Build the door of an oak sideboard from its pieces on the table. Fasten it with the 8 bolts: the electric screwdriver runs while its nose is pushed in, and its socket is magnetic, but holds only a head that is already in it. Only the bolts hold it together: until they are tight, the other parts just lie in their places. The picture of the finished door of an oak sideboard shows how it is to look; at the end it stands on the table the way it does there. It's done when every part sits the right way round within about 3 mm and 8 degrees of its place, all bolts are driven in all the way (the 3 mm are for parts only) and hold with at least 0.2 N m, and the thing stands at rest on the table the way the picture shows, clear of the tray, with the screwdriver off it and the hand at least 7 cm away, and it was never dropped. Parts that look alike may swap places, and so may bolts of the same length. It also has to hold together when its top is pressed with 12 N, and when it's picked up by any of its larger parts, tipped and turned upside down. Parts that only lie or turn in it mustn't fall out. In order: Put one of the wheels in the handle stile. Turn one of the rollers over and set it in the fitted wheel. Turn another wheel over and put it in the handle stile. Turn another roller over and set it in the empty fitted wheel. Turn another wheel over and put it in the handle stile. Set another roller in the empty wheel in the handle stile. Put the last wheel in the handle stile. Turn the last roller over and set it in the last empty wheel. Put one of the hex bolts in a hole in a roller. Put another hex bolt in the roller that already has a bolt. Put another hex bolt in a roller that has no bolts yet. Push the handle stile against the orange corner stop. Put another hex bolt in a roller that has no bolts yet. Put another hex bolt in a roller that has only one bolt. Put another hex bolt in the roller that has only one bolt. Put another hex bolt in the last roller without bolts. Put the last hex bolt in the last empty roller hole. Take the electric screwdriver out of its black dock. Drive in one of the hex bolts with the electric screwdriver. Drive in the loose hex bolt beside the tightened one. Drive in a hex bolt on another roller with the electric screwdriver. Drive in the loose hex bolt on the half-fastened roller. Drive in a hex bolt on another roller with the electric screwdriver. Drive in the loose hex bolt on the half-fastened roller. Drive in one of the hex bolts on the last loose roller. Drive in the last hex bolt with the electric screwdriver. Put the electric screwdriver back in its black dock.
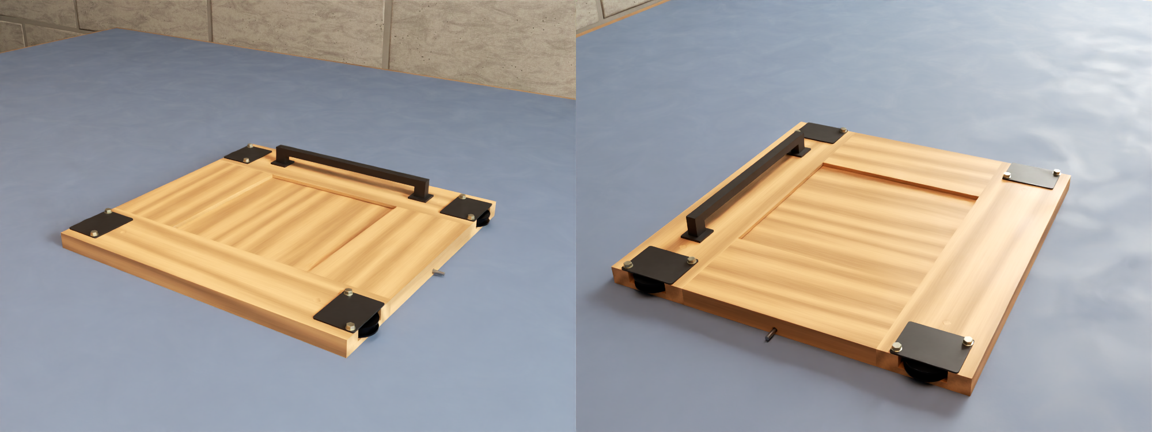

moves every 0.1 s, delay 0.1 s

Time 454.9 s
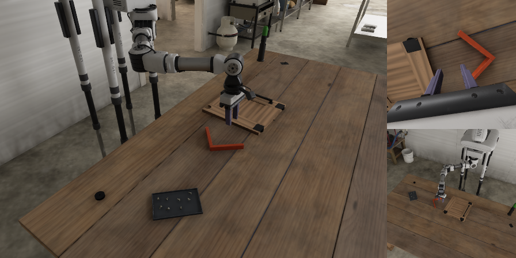C537 R534649459506600496440500420043e446598493

R445499487502498502500
R446500487
R447502486501499502500
R449500486501499502500
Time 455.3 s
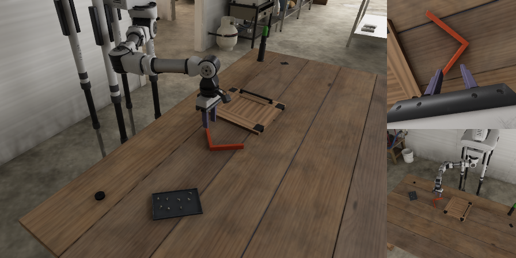C537 R512649454504600497441500419043e428599494

R449500487
R447501488501499501500
R446503487501499501500
R446505487501499502500
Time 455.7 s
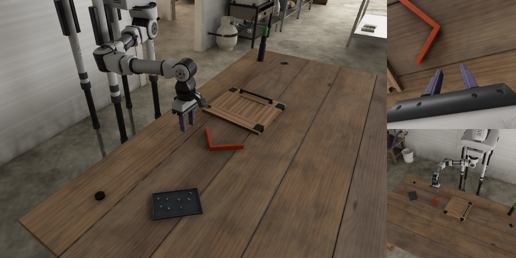C537 R490649448502600498443500418043e413599498

R449506488501499502500
R453505488
R460504489501499501500e479504509
R467503491
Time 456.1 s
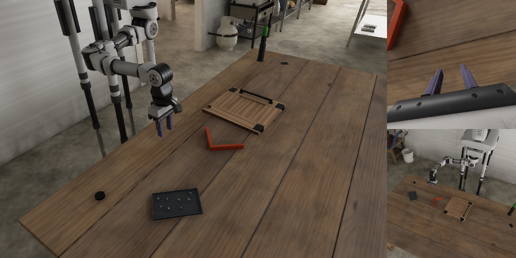C537 R472651444501600499443500418043e404600502

R477502494
R485500497
R492501499
hold
